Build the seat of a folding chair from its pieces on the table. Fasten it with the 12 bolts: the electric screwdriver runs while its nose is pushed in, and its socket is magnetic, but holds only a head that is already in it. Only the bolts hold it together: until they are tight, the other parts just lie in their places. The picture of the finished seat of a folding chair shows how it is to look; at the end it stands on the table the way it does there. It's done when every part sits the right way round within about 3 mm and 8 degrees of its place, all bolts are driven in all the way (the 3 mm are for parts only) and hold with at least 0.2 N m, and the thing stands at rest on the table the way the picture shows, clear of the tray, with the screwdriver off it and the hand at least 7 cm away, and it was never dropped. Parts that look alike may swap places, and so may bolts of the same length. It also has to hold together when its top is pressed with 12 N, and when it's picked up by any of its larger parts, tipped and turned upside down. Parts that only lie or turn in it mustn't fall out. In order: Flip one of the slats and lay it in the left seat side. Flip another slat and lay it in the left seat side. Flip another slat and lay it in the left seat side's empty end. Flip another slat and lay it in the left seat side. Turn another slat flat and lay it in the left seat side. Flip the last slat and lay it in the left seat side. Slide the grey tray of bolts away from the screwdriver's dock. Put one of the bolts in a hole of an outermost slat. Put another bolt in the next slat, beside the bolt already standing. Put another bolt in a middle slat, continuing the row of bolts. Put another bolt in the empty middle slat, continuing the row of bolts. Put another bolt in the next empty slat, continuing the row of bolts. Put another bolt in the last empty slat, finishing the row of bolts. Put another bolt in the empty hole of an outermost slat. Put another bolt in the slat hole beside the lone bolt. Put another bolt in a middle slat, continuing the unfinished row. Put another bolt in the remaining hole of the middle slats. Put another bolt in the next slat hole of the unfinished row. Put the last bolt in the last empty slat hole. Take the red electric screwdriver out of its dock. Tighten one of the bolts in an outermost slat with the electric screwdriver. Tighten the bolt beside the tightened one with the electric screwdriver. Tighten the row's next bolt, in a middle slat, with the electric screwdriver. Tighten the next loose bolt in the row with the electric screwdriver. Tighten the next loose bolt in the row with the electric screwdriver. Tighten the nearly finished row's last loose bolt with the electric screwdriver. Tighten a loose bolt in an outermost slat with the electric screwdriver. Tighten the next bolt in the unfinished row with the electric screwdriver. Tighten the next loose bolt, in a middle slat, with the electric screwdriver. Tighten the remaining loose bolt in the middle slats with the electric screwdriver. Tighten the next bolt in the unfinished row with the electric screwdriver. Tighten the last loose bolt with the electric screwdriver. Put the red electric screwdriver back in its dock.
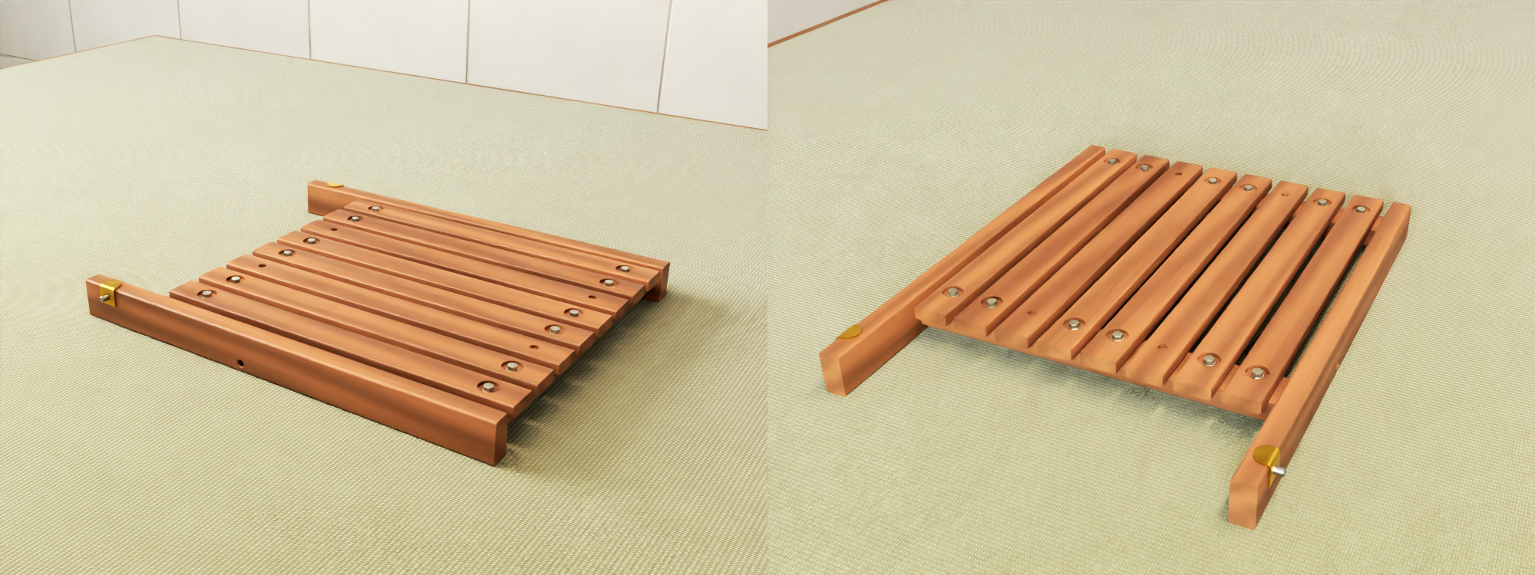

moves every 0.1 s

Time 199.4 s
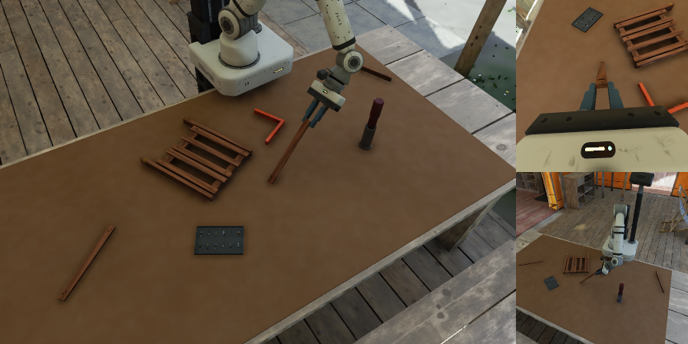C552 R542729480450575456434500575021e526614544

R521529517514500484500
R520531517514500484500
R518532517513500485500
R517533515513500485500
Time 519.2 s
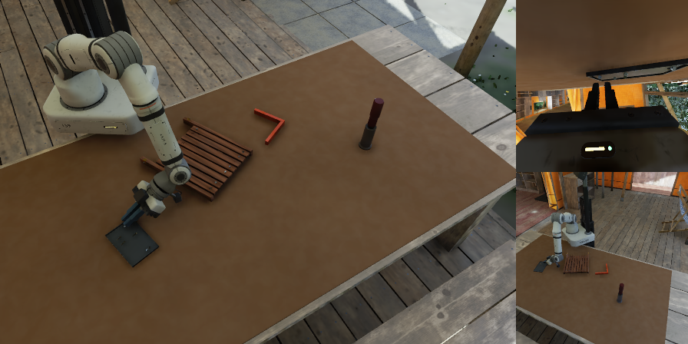C552 R397766409428550452555499416010e412651463

hold
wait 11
R501502501
R501504501
R501505501
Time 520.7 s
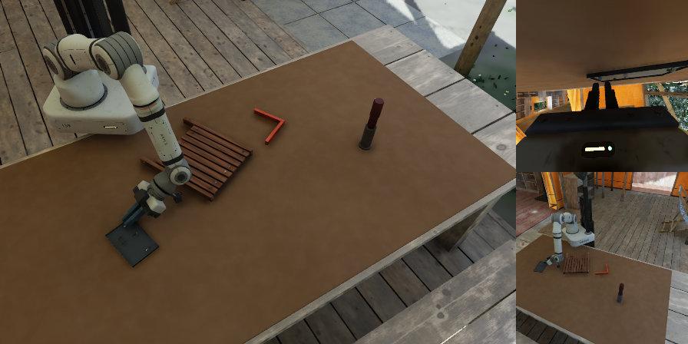C552 R398767409428550452555499416010e412652463

R501504499
R501503498500499500500
R501502498
R500503500
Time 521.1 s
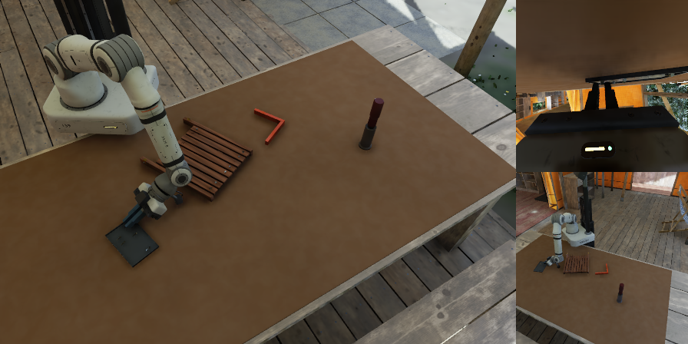C552 R398768409428550452555499417010e413653462

R500503500
R500503500
R500503500
R500500500
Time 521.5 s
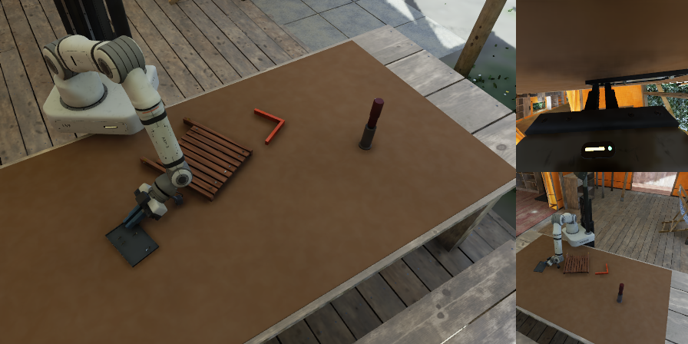C552 R398769409428550452555499417010e413654462

hold
hold
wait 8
R500500500500500500490
hold
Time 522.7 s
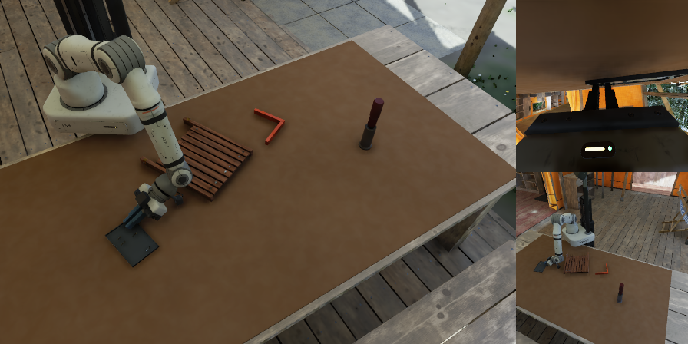C552 R398769409428550452555499417010e413654462

hold
hold
hold
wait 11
R500499500
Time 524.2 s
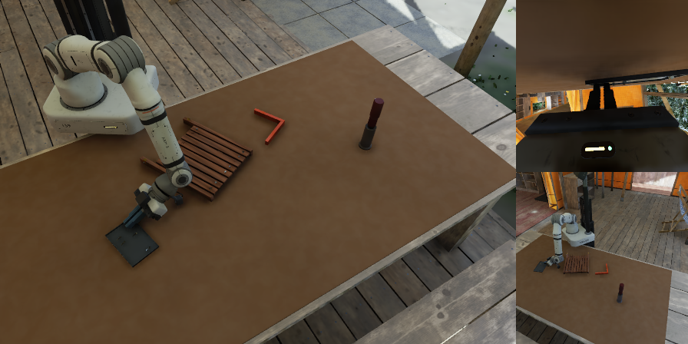C552 R398769409428550452555499417006e413654462

R500492501
R501483504501499498500
R506480516504498494500
R512483529507496490500
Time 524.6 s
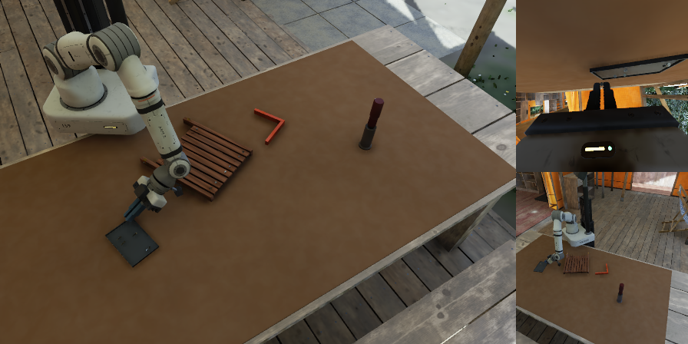C552 R400763413433556452557499418006e411647465

R517488537509494487500
R518491539511494486500
R518493539512494486500
R519495539512494486500
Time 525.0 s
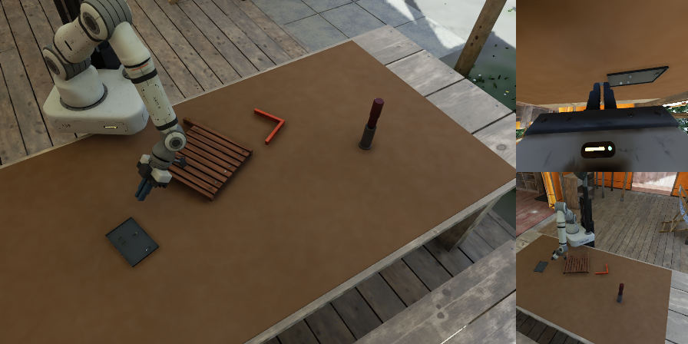C552 R407759430450575456565499424006e407632477

R519496539512494487500
R519497538512494487500
R519499539513494487500
R519500540513494487500
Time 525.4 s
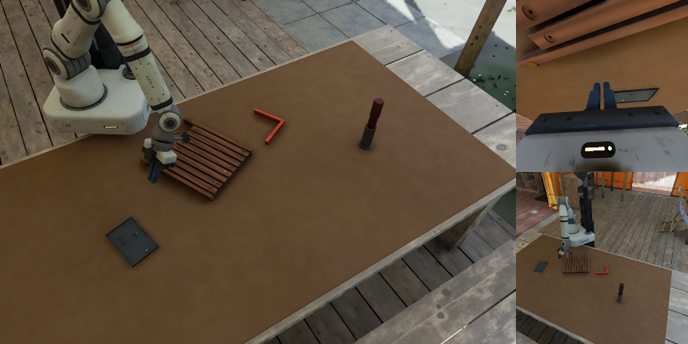C552 R415758446469589467571499430006e402622486

R520501540513493487500
R520502540514493488500
R519501541514494489500
R519500542514494489500
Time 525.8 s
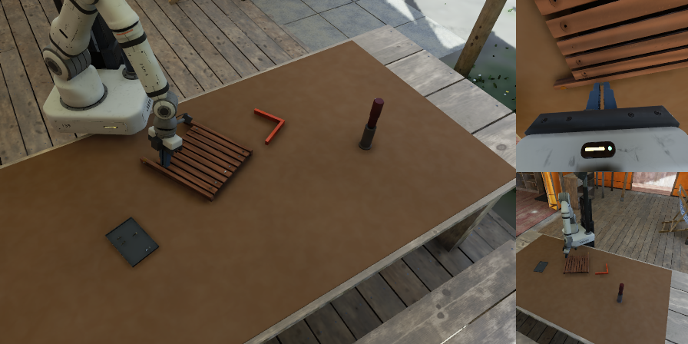C552 R423759463487598483577499437006e399617492

R518499542515493489500
R518499541515493489500
R516499533513495490500
R512498526510496493500
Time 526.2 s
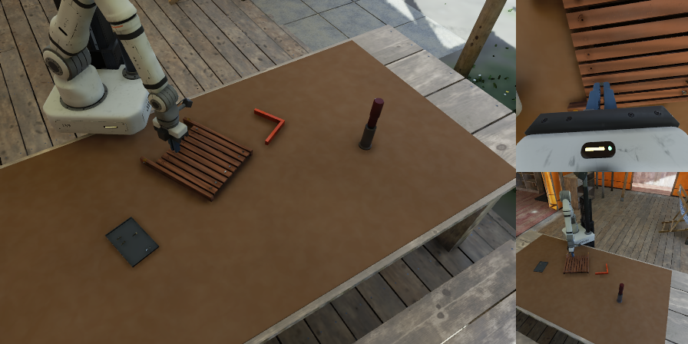C552 R430758479502600501582499443006e397614496

R510498522508497494500
R510498522508497495500
R511497529511495494500
R514495537514494492500
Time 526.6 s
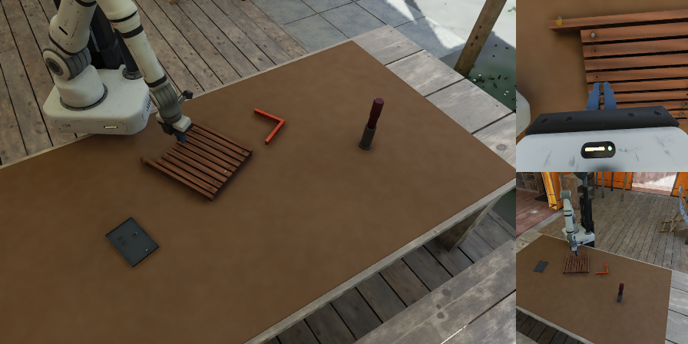C552 R435757490509598515586500449006e397614497

R515497539514494492500
R514501535513495493500
R510508524510496495500
R505513511
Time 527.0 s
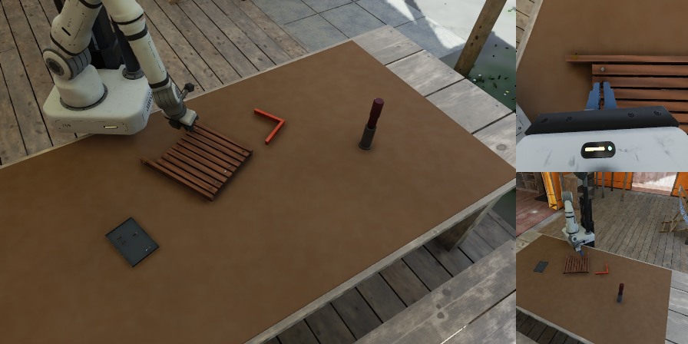C552 R440759503516594531589500454006e400616498

R501511503
R500505501
hold
R500500500
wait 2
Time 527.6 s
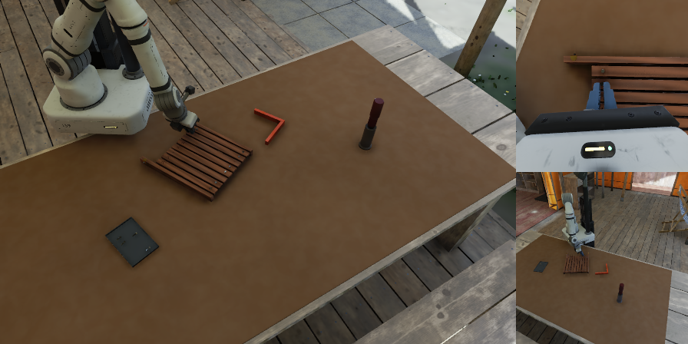C552 R440761503517594531589500454006e403618497

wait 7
R500502499
R500504498
R500505498
R500504499
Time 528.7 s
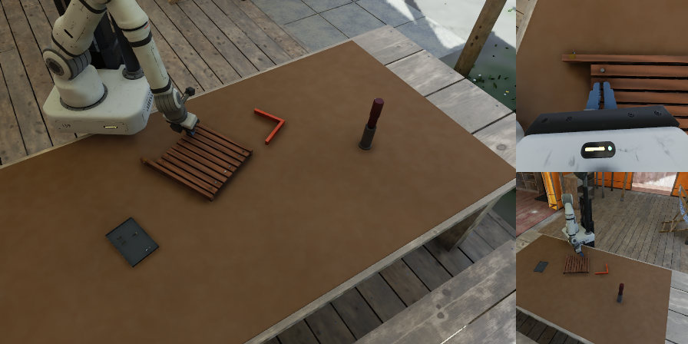C552 R440762502516594531589500454006e404619496

R500504500
R500503500
R500503500
R500503500
